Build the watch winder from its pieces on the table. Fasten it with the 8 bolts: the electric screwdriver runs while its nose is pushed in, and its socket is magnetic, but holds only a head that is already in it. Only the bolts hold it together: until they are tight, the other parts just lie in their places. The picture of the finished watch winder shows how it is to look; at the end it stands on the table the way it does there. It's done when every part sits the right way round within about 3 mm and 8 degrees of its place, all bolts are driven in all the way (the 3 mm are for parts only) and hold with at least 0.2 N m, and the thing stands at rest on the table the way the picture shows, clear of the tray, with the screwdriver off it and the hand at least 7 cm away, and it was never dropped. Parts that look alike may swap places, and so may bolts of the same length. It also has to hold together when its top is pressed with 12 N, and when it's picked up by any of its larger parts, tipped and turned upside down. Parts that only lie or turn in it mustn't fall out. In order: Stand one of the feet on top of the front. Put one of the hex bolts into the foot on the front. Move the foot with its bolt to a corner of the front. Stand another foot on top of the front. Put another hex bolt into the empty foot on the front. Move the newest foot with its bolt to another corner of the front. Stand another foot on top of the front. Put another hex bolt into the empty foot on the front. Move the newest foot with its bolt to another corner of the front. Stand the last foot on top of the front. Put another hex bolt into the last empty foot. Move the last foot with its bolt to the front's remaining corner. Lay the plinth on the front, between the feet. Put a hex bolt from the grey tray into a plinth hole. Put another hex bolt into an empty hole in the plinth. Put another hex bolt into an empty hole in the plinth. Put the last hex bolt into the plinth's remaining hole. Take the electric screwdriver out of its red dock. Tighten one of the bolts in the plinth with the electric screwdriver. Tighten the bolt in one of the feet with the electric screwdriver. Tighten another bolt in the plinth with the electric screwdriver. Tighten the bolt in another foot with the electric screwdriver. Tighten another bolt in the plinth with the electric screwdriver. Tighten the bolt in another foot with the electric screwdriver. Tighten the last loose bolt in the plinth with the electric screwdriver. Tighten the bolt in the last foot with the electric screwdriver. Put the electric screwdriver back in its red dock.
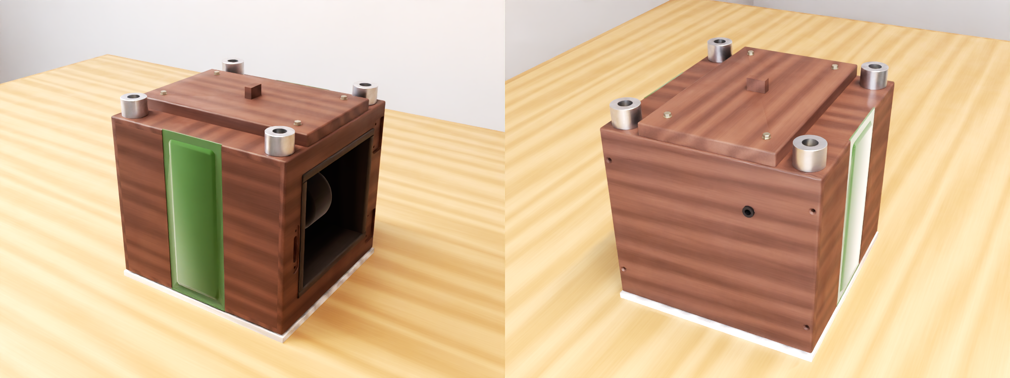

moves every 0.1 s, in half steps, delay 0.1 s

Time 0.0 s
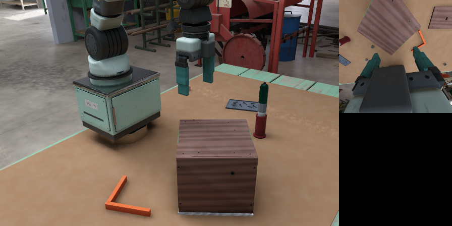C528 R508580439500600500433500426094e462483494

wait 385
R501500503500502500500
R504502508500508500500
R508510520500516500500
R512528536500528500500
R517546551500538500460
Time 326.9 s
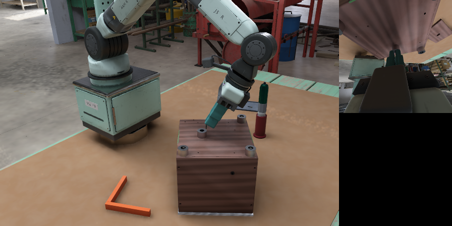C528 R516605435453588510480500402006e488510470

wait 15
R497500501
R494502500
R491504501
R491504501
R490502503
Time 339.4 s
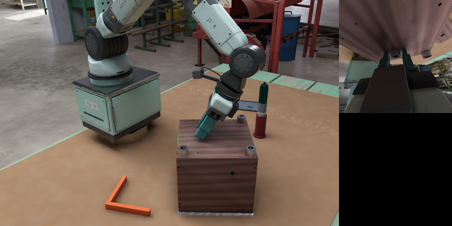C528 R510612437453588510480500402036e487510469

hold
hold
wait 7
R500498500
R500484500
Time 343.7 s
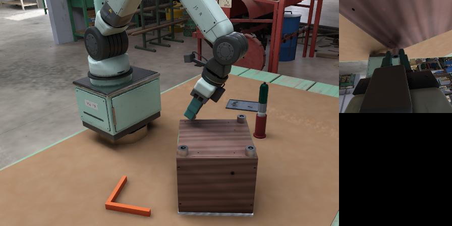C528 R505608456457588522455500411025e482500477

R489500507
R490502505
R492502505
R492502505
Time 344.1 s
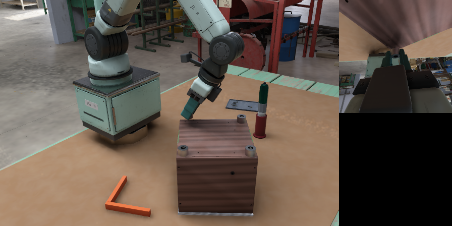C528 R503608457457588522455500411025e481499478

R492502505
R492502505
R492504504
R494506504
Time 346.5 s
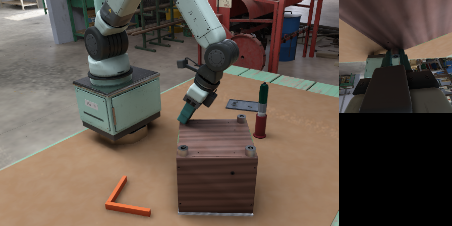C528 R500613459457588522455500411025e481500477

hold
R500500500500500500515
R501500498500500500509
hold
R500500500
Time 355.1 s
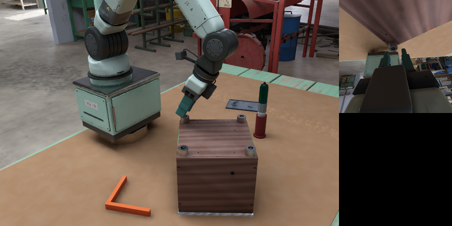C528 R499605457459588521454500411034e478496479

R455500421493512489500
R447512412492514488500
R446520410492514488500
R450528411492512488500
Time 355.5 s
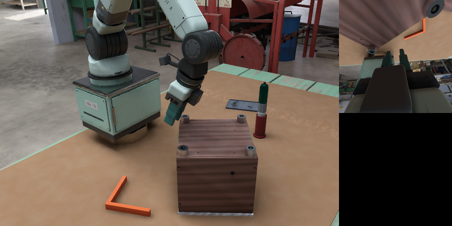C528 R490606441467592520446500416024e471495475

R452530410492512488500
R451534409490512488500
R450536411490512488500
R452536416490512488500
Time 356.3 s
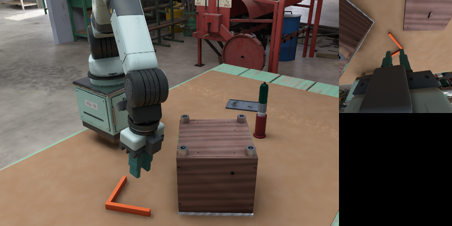C528 R469621404486598512432500427024e459507455

R453548414489512489500
R454552417489512489500
R458556423488512491500
R458558429490512492500
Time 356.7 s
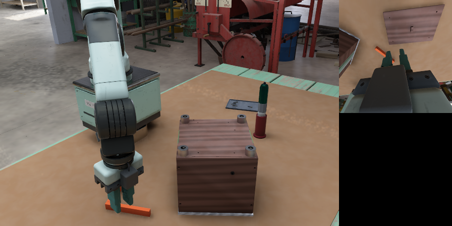C528 R459631386494600506426500433024e451519445

R462556441490510492500
R470550455491506495500
R480544467495504496500
R491532479497502497500
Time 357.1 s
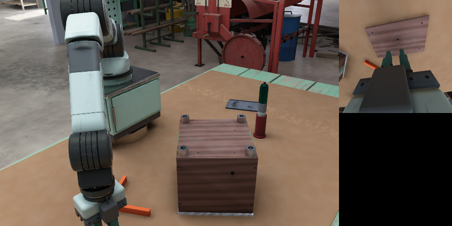C528 R452643375499600501422500438024e445532438

R495524490
hold
R500504500
hold
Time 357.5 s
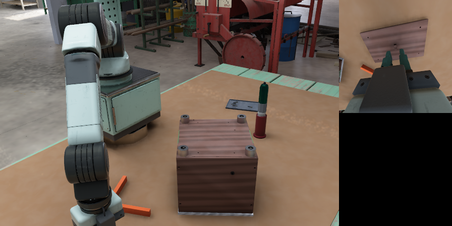C528 R451647373500600500421500438024e443537436

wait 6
R500502500
R500508500
R500520500
R498534499
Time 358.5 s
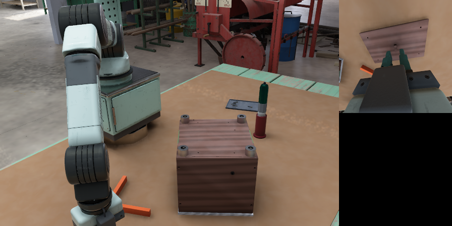C528 R451648373500600500421500438024e443537436

R498542499
R501538498
R503530499
R503520499
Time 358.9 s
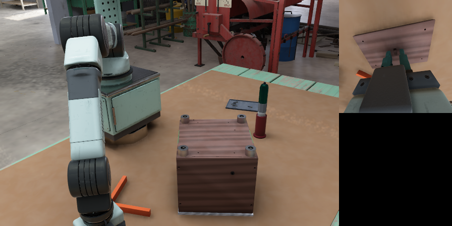C528 R451656372500600500421500438024e443543434

R500512500
hold
hold
R500500500500500500476
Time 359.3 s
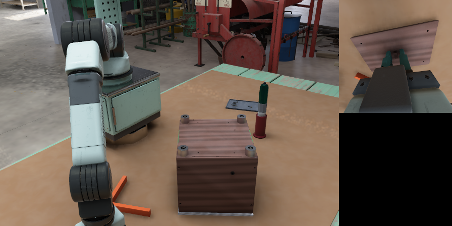C528 R451658372500600500421500438024e444545433

hold
hold
R500500500
hold
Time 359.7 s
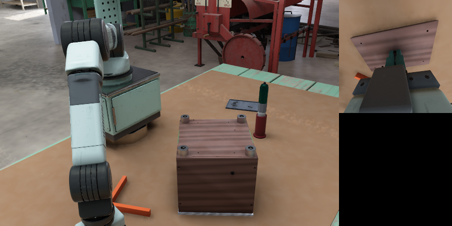C528 R451658372500600500421500438008e444545433

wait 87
R500498500
R500486500
R502470501499500502500
R506460507504494506500
R513454516511486511500
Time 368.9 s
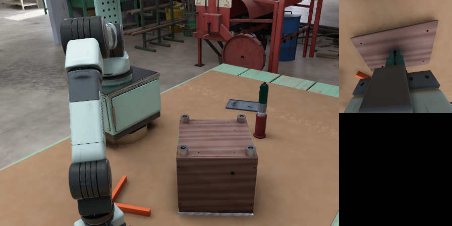C528 R451655373500600500421500438008e444543434

R525446531519476518500
R534434540525468524500
R536434546526464529500
R536430546525462531500
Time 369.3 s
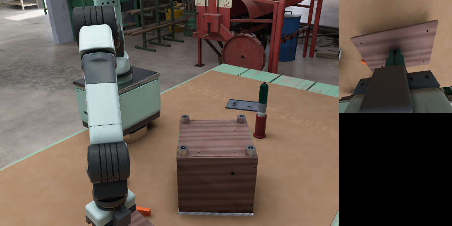C528 R456644378487599511432499427008e452538436

R536430547523462534500
R534428547521462536500
R536432547518464537500
R535436545516464538500
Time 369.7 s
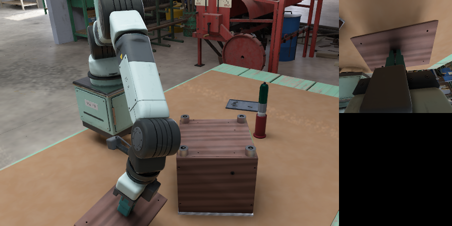C528 R463630388460590519455499411008e466533442

R538438546513462539500
R537440544509462538500
R539440544508464537500
R536440547506464541500
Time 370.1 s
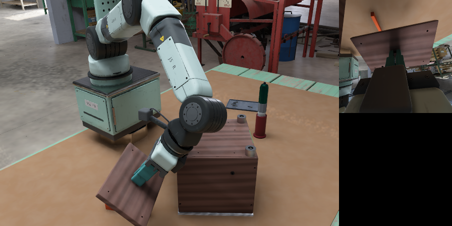C528 R471617397434574512481499402008e481528451

R535440549502462541500
R534440547500464540500e550474561
R534440547496464539500
R534442547494464538500
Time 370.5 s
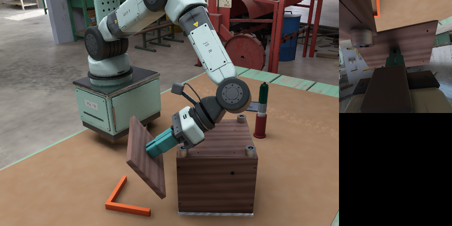C528 R478604407414551493508499400008e493522464

R535446545492464538500
R536444546490464539500
R538446548486464537500
R536448546483464534500
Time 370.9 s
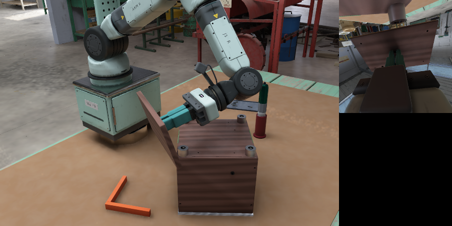C528 R485592417409525466535500406008e502518479

R536450546480464535500
R535454543479466533500
R531462542479468528500
R527470538480470525500
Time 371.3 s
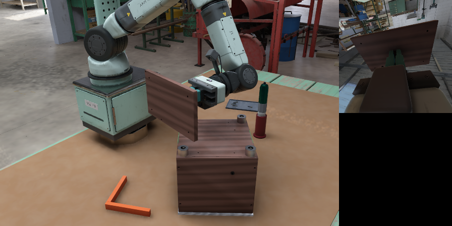C528 R493582427419497441559499419008e508516493

R524482532483476522500
R519494524486482516500
R512504515490488509500
R506508507494494504500
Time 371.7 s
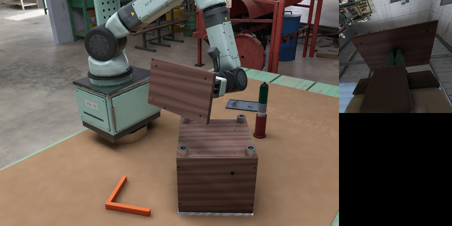C528 R498578434433477429573500431008e513518502

R501506503
hold
hold
hold
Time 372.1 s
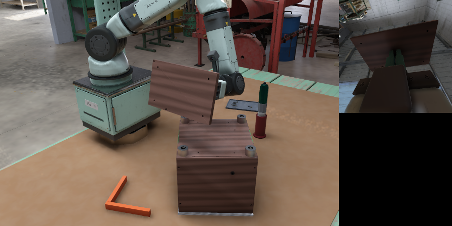C528 R499579435435474428574500433008e514520503

R500500500
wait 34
R502498501503502499500
R504496500506504496500
R509496499512508490500
R515502499518512481500
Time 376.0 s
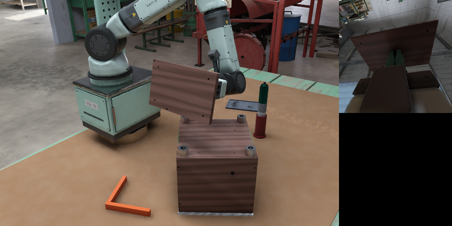C528 R499579435434477429573500432008e514519502

R519508501525518473500
R522514499529522468500
R524516498531524462500
R526520499529524462500
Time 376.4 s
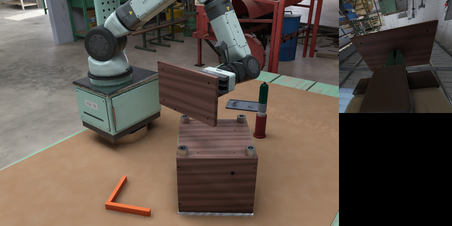C528 R503580435423502436564500423008e509513499

R526520499525524460500
R526522499524524460500
R526520499522524457500
R526522499522524457500
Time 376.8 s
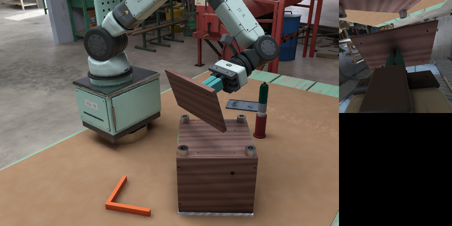C528 R509585435419536453550499413008e504510493

R523522500520522456500
R524522498517524455500
R526522499516524452500
R523524500513524454500
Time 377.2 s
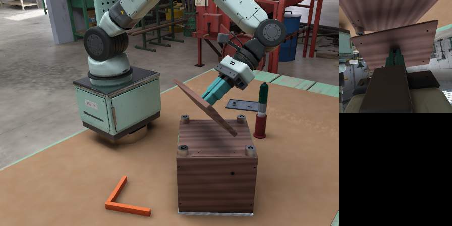C528 R514589434430566474533499406008e497507487

R523524500511524453500
R523524500510524455500
R523524500507524452500
R523526502505522453500
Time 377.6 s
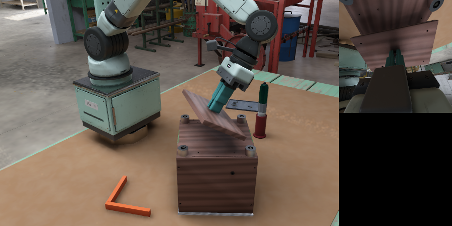C528 R519595434453588492516499401008e489503481

R523524502504522455500
R521524501503520458500
R517520500500518466500
R513518500499514474500
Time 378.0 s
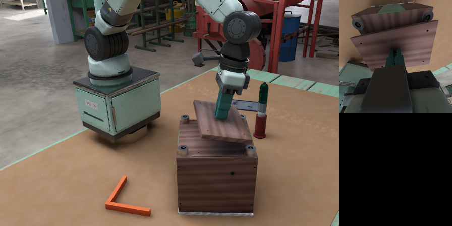C528 R524600435484599500500500400008e481498479

R508516501499510480500
R504512500499506487500
R503506499
hold
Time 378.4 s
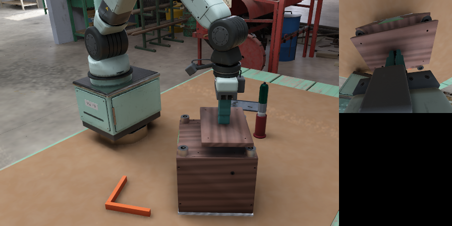C528 R526604435499600499492499400008e477496478

hold
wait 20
R497500501
R493500502
R485502501
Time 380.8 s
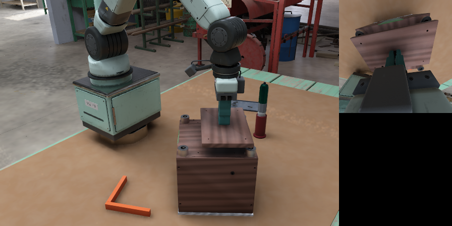C528 R526604435500600499491499400008e477496478

R473506503
R469510503
R478516502
R489520500
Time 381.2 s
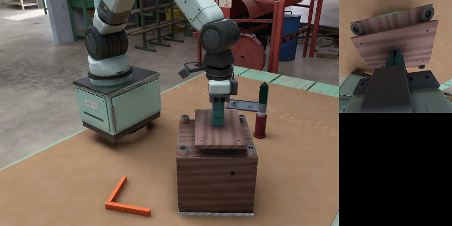C528 R521606435500600499491499400008e474495478

R496518499
R500510500
hold
hold
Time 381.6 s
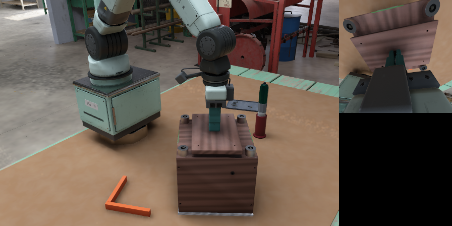C528 R520609435500600499491499400008e475496477

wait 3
R500502500
R498506499
R498510499
R500510500
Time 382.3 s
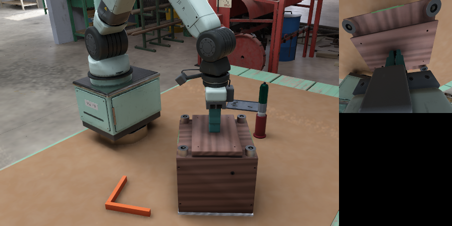C528 R520610435500600499491499400008e475496476

R500508500
R500508500
R500498500
hold
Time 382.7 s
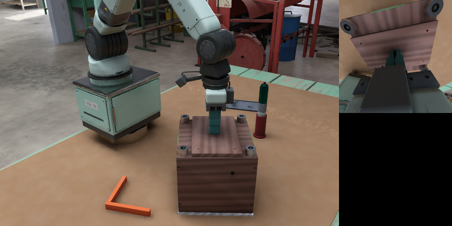C528 R520611435500600500492500400008e476497476

R500500500
hold
hold
hold
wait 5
